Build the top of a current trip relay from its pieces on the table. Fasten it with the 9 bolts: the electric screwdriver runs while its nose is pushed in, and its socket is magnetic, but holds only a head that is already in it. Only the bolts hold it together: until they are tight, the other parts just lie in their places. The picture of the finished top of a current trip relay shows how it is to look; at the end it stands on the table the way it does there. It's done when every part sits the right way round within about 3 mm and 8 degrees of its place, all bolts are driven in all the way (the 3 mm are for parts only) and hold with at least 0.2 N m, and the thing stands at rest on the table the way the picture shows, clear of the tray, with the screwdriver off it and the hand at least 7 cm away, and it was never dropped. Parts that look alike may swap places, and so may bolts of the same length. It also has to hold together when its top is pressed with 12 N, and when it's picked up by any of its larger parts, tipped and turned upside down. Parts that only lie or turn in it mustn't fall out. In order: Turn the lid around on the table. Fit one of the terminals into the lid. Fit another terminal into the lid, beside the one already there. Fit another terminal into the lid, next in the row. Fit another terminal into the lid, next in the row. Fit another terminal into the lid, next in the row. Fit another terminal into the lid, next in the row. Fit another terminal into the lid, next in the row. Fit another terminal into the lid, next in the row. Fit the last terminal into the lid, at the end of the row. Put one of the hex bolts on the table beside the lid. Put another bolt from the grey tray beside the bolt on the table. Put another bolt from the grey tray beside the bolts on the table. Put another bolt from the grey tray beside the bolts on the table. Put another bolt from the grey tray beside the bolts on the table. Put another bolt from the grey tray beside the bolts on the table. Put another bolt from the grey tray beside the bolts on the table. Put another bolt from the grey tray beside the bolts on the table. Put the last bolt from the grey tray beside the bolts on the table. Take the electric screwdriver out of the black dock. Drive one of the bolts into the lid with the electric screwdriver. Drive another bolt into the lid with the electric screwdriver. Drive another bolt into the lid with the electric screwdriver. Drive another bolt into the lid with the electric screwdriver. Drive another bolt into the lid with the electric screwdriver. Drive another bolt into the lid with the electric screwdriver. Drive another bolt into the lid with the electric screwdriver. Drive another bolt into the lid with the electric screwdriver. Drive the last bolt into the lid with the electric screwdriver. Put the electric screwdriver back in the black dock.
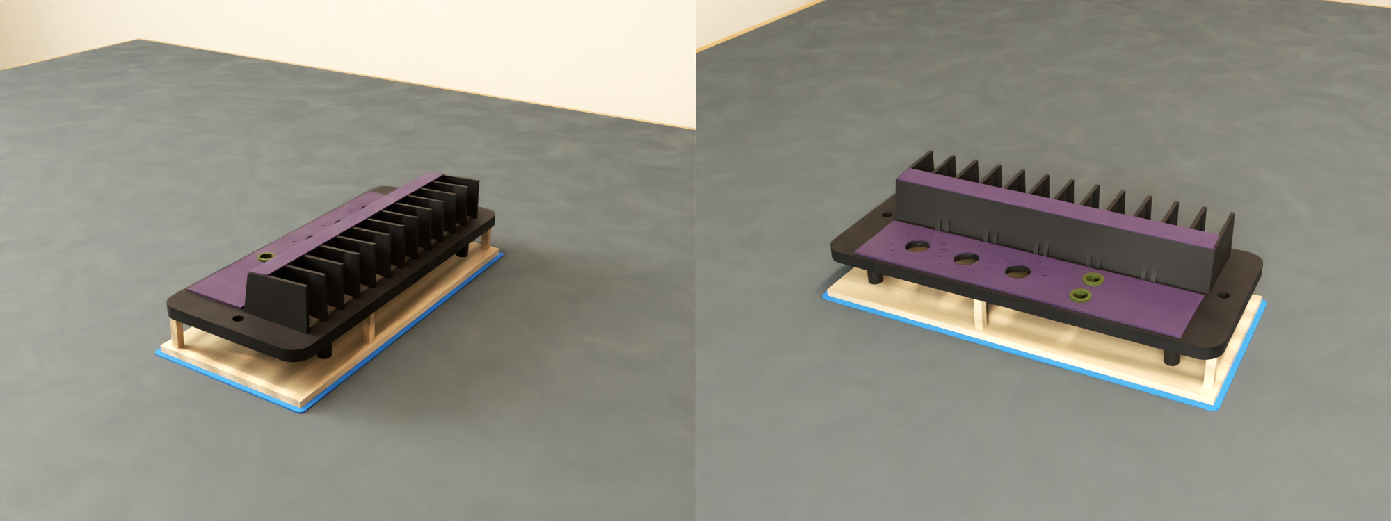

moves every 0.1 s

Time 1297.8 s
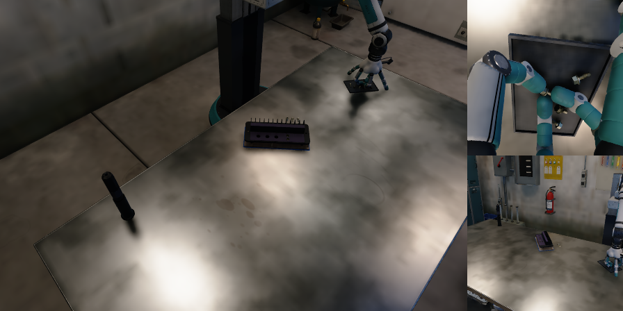C549 R663740575499600500435500424012t500487630i603467638m509511631r491512631l401468639e606606619

Ri496501503
Ri494502504r502498499
Ri495502503
Ri498501502
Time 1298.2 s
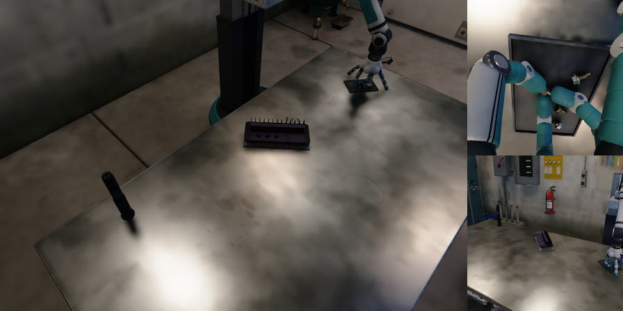C549 R664740575499600500435500424012t500487630i602467638m509511631r490511631l401468640e606606619

Ri496501503m498499500r502499499
Rt500501500i494502504
Ri497501502
Ri498501501
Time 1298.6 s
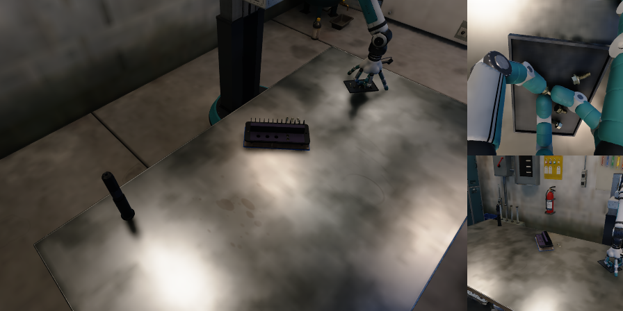C549 R664740575499600500435500424011t500488630i602467638m509510632r490511631l401468640e606606619

Ri497501502r502499499
Ri495502503m497499499
Ri494502504r503499499
hold
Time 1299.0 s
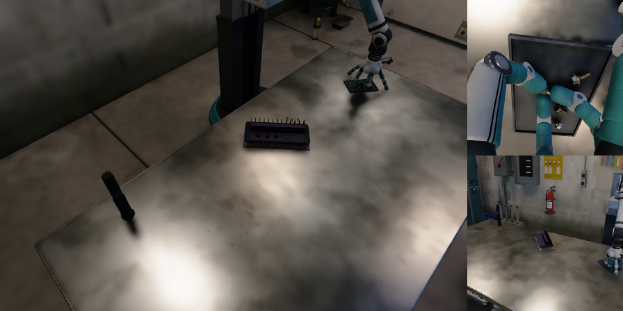C549 R664740575499600500435500424010t500488630i602467638m509510632r490511631l401468640e606606619

Rt500501500i494502504
Rr503499499
hold
Rm497499499
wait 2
R499501500t500501500
Rr503498498
R499500500
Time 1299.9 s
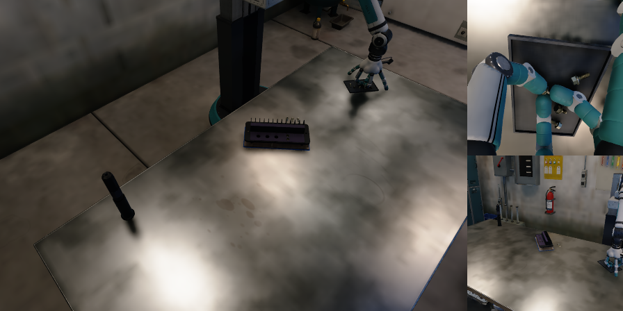C549 R664740575499600500435500424009t500489630i601467639m509509632r490510632l401468640e606606619

R499500500500500500500m497499498
hold
R498500500r504499499l506502503
R498499500
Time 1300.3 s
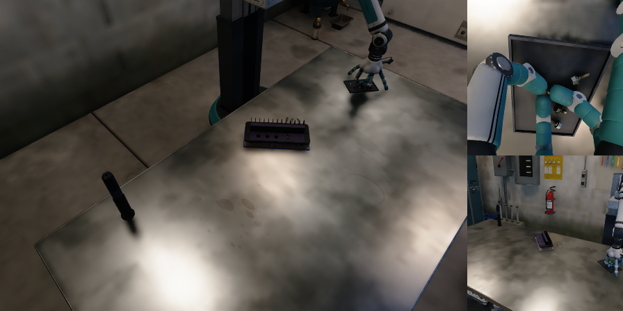C549 R664740575500600500435500424009t500489630i601467639m509509632r490510632l402468640e606606619

R498498500
R498498500t500501500r503498498
R499496500m497499499
R499494500i496501502l503501502
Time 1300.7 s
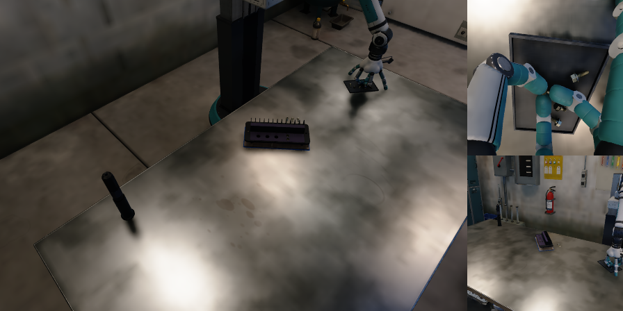C549 R664739575499600500435500424008t500490630i597469641m509508631r490510632l406470642e606605619

R499491500r504498498l503501502
R499489499i497501501m497499499
R499491499i497501501
Ri497501502
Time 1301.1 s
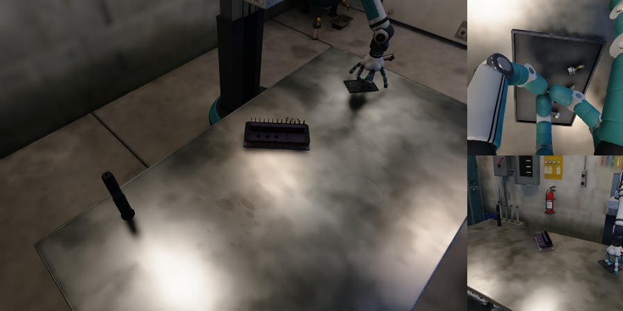C549 R664736575499600500435500424007t500490631i593470643m509508632r491510633l409470644e605602619

Rm496500499
Rt500501499
Rr504497497
hold
